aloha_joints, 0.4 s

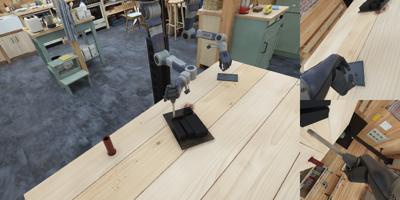R joints 8 19 4 70 -89 -71 4, 451 -514 993, -50 -87 -7, 87 -50 2, 0, tips 36 63 103, 20 35 71, 5 34 70, -9 31 64, -22 31 61. L joints -34 -10 36 98 29 -60 -42, 406 167 814, 0 1 -100, -83 56 0, 3, tips 17 -34 107, 18 -60 108, 7 -43 74, -10 -40 66, -21 -39 60. Torso joints 676. Base. Camera 1006 -996 1562, -63 46 -62, 66 74 -12
[-0.593, -0.169, 0.623, 1.705, 0.505, -1.055, -0.733, 0.03, 0.017, -0.034, 0.107, 0.018, -0.060, 0.108, 0.007, -0.043, 0.074, -0.010, -0.040, 0.066, -0.021, -0.039, 0.060, 0.134, 0.327, 0.069, 1.228, -1.557, -1.238, 0.065, 0.00, 0.036, 0.063, 0.103, 0.020, 0.035, 0.071, 0.005, 0.034, 0.070, -0.009, 0.031, 0.064, -0.022, 0.031, 0.061, 0.676, 0.000, 0.000, 0.000]

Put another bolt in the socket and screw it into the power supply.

[-0.574, -0.222, 0.483, 1.749, 0.262, -0.929, -0.278, 0.03, 0.017, -0.034, 0.107, 0.018, -0.060, 0.108, 0.007, -0.043, 0.074, -0.010, -0.041, 0.066, -0.021, -0.039, 0.059, 0.133, 0.327, 0.070, 1.232, -1.553, -1.238, 0.064, 0.00, 0.035, 0.066, 0.101, 0.021, 0.043, 0.056, 0.005, 0.043, 0.057, -0.011, 0.042, 0.054, -0.021, 0.041, 0.051, 0.676, 0.000, 0.000, 0.000]
